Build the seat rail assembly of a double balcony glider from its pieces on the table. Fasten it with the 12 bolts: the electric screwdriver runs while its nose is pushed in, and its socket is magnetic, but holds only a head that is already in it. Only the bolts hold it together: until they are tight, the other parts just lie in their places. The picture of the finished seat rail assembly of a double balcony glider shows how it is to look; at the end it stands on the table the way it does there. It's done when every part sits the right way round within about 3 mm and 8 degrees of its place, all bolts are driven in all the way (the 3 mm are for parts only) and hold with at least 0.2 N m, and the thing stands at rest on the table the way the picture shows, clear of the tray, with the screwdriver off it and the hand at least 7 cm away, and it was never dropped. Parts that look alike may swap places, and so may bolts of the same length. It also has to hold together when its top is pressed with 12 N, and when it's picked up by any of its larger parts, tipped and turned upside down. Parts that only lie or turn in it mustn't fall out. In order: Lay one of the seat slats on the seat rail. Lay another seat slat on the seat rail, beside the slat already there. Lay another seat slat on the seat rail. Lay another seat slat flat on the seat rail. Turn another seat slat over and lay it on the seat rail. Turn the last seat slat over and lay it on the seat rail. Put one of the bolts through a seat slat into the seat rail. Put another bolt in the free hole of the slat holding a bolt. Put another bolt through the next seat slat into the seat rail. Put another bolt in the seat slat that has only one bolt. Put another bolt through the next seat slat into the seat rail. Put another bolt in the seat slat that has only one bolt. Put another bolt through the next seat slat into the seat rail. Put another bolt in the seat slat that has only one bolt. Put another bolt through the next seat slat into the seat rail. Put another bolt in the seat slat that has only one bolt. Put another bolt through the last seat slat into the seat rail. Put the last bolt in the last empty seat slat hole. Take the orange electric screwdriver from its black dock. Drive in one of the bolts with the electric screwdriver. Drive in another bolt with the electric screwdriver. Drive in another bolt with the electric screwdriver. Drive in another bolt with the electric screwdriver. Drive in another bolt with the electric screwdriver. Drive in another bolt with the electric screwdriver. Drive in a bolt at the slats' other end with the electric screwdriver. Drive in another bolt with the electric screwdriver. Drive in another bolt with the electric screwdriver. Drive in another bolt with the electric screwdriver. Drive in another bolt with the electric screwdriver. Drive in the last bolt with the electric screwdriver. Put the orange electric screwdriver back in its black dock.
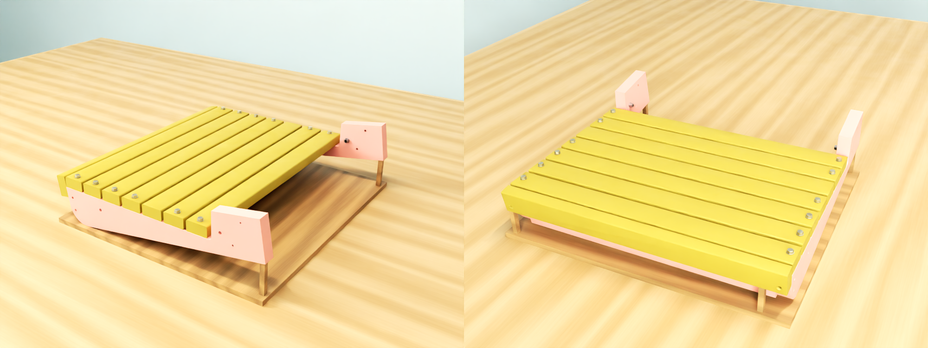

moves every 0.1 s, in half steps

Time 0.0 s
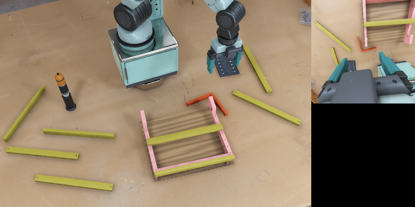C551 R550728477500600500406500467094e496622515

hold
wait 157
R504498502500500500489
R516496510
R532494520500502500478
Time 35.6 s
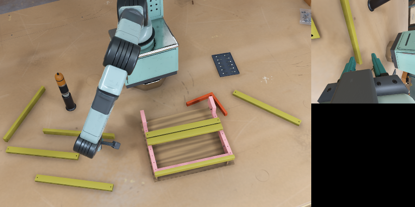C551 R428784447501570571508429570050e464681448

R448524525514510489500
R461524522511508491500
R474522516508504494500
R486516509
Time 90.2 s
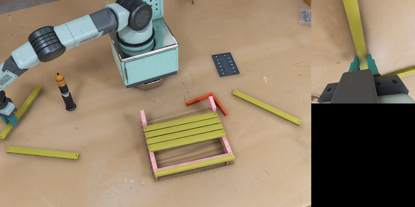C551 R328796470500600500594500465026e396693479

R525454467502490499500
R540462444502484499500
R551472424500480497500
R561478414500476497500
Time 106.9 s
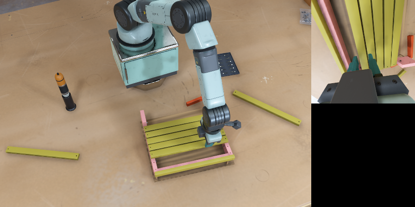C551 R535781432496598518478481596032e518664473

R526484528499472496500
R541490541498456494500
R552494553496444493500
R563496564498434491500
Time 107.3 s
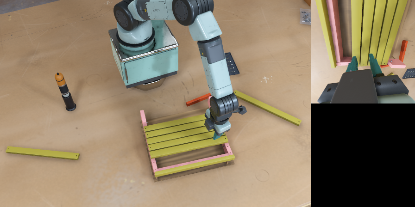C551 R543778440495599515450484585037e521659479

R560500567498434491500
R558504571498432491500
R557502572498432491504
R553500573499432493500
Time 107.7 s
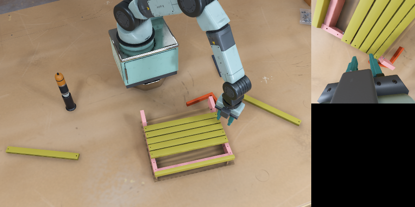C551 R556779455494599511414490550037e525656486

R547500573499432493500
R546502578498430491497
R542504577496434493500
R541506578498434494500
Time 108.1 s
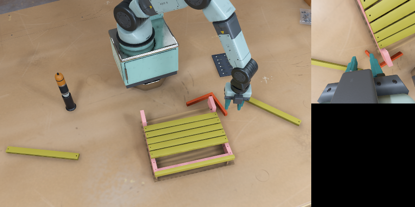C551 R566779472495600506400495502038e529654493

R535508577498432494500
R528512578498432494500
R526516579498432494500
R521520576499436496500
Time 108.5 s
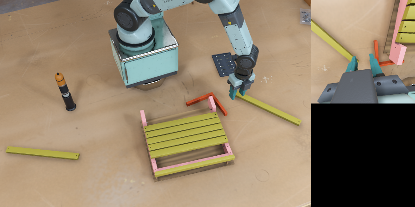C551 R572782488497600503411499453038e533654500

R518524576499440496500
R514528564497450497500
R511528551497460497500
R505526535500472497500
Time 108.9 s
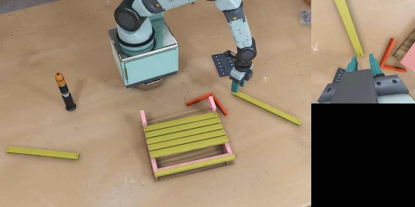C551 R575787502499600500436500423038e538656507

R505522522500484497500
R503516510
R503506503500498500500
hold
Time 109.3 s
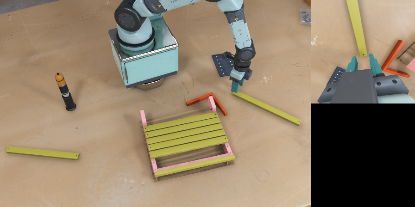C551 R576790505500600500442500419038e540659508

R500500500
hold
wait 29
R500510500
R499524498
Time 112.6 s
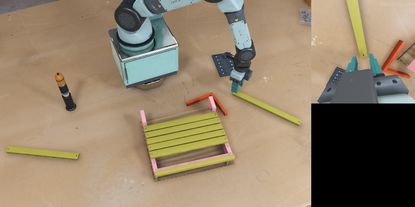C551 R576792505500600500442500419038e540659508

R499536498
R500544497
R502538499
R500526500
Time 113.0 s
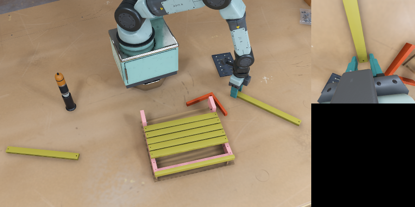C551 R576800505500600501442500419038e544666507

R500514500
R500506500500500500492
hold
R500500500500500500492
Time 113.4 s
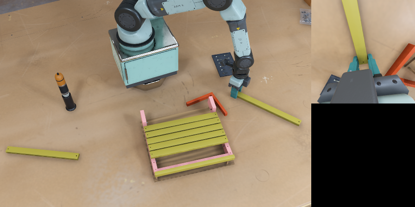C551 R576801505500600501442500419030e545667507

R500500500499500498492
hold
R500498500500500500492
R500500500501500502492
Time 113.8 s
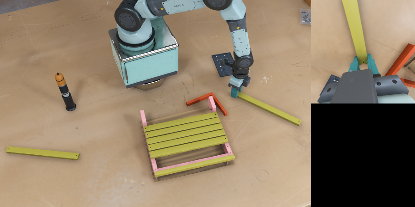C551 R576801505500600500442500419026e545667508

R500500500
hold
hold
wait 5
Re506498516
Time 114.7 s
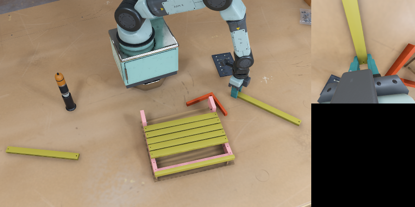C551 R576801505500600500442500419026e545667507

hold
R500492500500500503500
R498478501505500506500
R499456506509500511500
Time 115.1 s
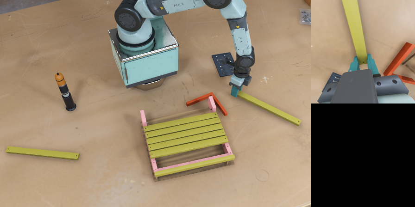C551 R575798505496600503442500419026e544666508

R500432510512500518500e471470472
R501414517516502523500
R500402526519502526500
R503396539520504528500
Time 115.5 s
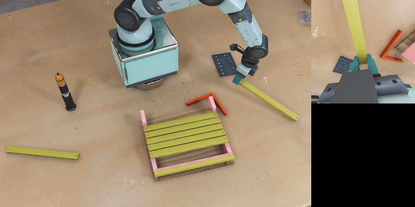C551 R575779510479596516441500419026e538659503

R508404550520506528500
R517412561520512525500
R527416571522516523500
R534424576521520522500
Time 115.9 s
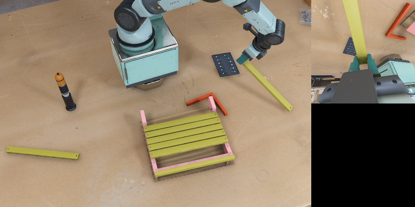C551 R580761523464587533433500426026e538657505

R541430578521526522500
R548434577522530521500
R551436577525532518500
R556436578527536517500
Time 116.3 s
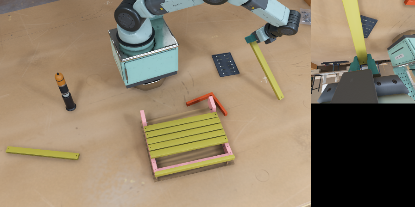C551 R590746540461573555418500442026e542661507

R564436574530544517500
R565438563534550516500
R564438546540554514500
R557440525542556510500
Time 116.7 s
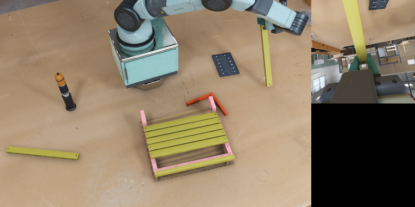C551 R603733552479551583403500475026e543666504

R544450503542554507500
R527458483544554503500
R507470461544548500500
R492480440544542497500
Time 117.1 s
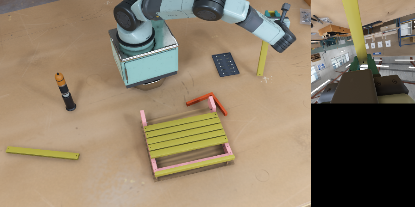C551 R608724548511521597401500511026e535665491

R479492418545534494500
R475502404542526491500
R473512401539514491500
R470518398536506491500
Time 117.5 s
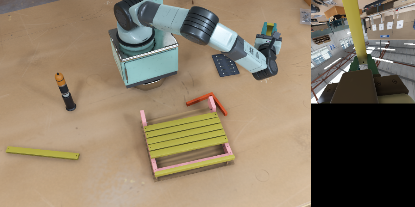C551 R603725528527490596404499527026e526675473

R466522399531502490500
R466524401521500493500
R468526402
R469532399496500501500
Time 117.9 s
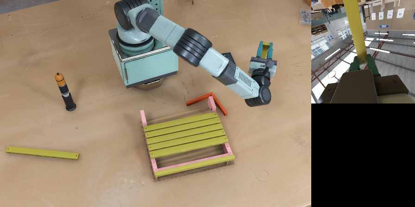C551 R596730506527476593404500527026e520689463

R472540404479500507500
R474548405466500510500
R476554411453500513500
R477560413442500517500
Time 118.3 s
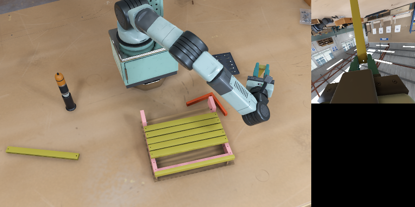C551 R590740486527503596404500527026e517690461

R481564420436500519500
R483568426431500520500
R483570439431500520500
R484572449428500520500
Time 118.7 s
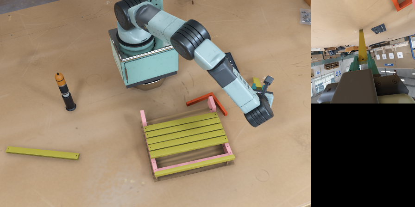C551 R586755471523551583404500528026e518682464

R486574457430500519500
R488574460431500520500
R491578461430500522500
R491582461430498522500
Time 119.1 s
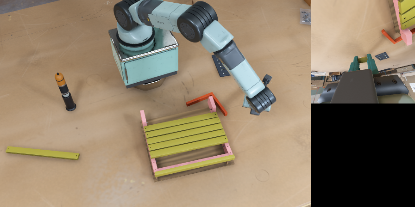C551 R584771462514587548404500528026e524671473

R489590465428498520500
R490594469436500517500
R492594478447500515500
R496588485463500512500
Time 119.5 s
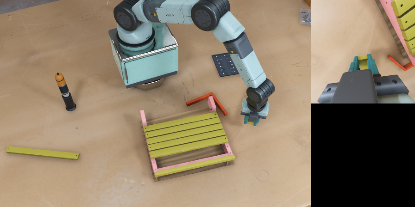C551 R582789456503600509404500527026e536672486

R498572494477500506500
R499556498485500504500
R498536501493500504500
R500520503
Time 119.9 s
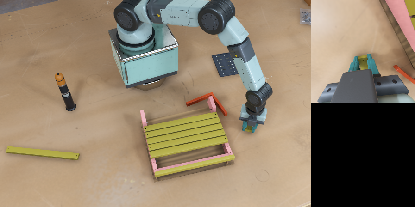C551 R582800455500600501404500528026e542679490

R498508501
hold
hold
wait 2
R500502500
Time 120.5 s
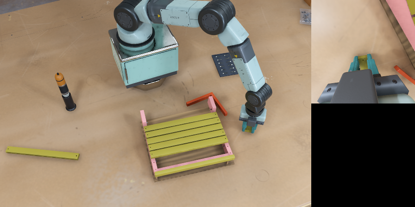C551 R582800455500600501404500528026e542680490

R500506500
R500508500500500500515
R500504500498500501512
R500500500500500500500
